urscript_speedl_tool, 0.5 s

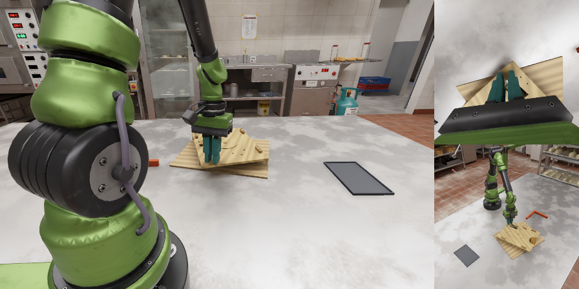R -17 265 479, -2 100 -5, -93 0 36, 12. Camera 314, -1 43 90, 100 1 0

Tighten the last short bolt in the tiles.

speedl(in_tool([-0.002, -0.004, 0.000, 0.03, 0.00, -0.68]), a=5)
rq_move(223)
